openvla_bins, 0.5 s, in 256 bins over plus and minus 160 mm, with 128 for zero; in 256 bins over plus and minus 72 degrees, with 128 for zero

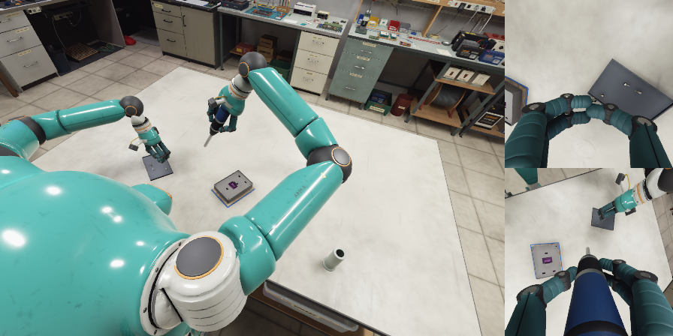R -111 -146 735, -48 43 77, -54 -83 12, 27, tips 0 -23 144, 12 21 145, -12 21 146. L -365 -32 908, 16 73 66, -86 -23 46, 0, tips 0 5 128, 12 -5 130, -12 -5 130. Base. Camera 1530, 8 -66 -74

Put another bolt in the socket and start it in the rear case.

128 128 128 128 128 128 24 128 128 128 128 128 128 128 128 128 155 118 117 103 94 76 0 128 128 128 128 128 128 128 128 128 128 128 128
